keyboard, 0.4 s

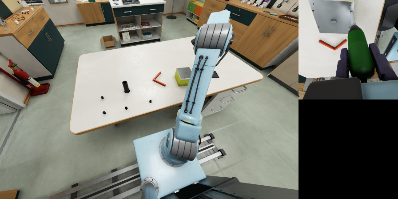R 339 382 632, -17 98 -6, 39 1 -92, 36. Base. Camera 1407, 0 82 58, 100 0 0

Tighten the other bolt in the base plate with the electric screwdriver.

> a1 f2 s1 x10
